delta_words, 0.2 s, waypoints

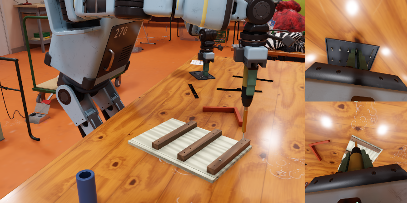R 260 271 770, 1 100 0, -7 0 -100, 32. L 280 456 1548, 0 100 0, 17 0 -99, 8. Base. Camera 471, -1 37 93, 100 2 0

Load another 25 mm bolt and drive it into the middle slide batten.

R up 1 tipaway 0 close 32 L right 0 tipaway 0 open 1 B500500500
